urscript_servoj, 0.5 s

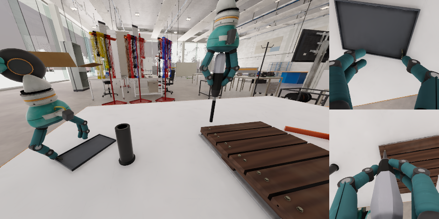R joints 115 63 -88 87 -76 84 -42, 556 -205 220, 3 0 -100, 0 -100 0, 18, tips 0 -17 144, 12 16 146, -12 20 146. L joints 79 72 -73 100 -100 66 -156, 515 279 31, 12 -6 -99, -90 42 -13, 70, tips 0 44 145, 12 -43 145, -12 -43 145. Torso joints 438. Base. Head -4 20. Camera 197 -7 256, 94 -7 -34, -8 -100 0
servoj([1.9996, 1.0970, -1.5301, 1.5196, -1.3214, 1.4676, -0.7368]) # right
rq_move(218) # right
set_thumb([0.000, -0.017, 0.144]) # right
set_index([0.012, 0.016, 0.146]) # right
set_middle([-0.012, 0.020, 0.146]) # right
servoj([1.3729, 1.2489, -1.2766, 1.7505, -1.7396, 1.1567, -2.7271]) # left
rq_move(112) # left
set_thumb([0.000, 0.044, 0.145]) # left
set_index([0.012, -0.043, 0.145]) # left
set_middle([-0.012, -0.043, 0.145]) # left
set_torso([0.438])
set_base([0.000, 0.000, 0.0000])
set_head([-0.0756, 0.3485])

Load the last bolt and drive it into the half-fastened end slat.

servoj([2.0005, 1.0965, -1.5297, 1.5181, -1.3208, 1.4691, -0.7374]) # right
rq_move(248) # right
set_thumb([0.000, 0.010, 0.130]) # right
set_index([0.012, -0.006, 0.137]) # right
set_middle([-0.012, -0.004, 0.135]) # right
servoj([1.3768, 1.2207, -1.2790, 1.7196, -1.7448, 1.1575, -2.7305]) # left
rq_move(113) # left
set_thumb([0.000, 0.044, 0.144]) # left
set_base([0.000, 0.000, -0.0003])
set_head([-0.0739, 0.3485])
